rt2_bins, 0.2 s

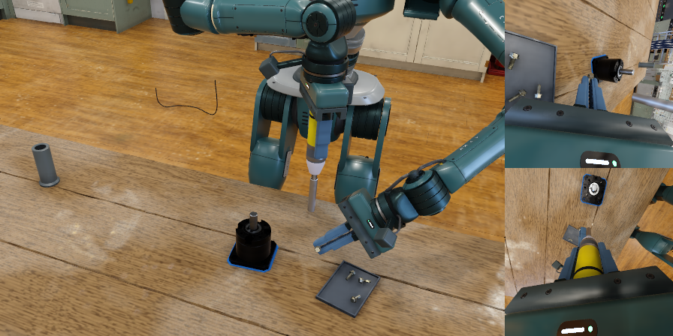R 454 108 271, 0 1 -100, -86 -50 0, 34. L 470 139 71, 20 -74 -64, -26 -67 69, 4. Base. Camera 1140 262 676, -78 -31 -55, -37 93 1

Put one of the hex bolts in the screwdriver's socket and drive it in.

0 128 128 128 128 128 128 203 126 126 130 123 104 111 255 128 128 128
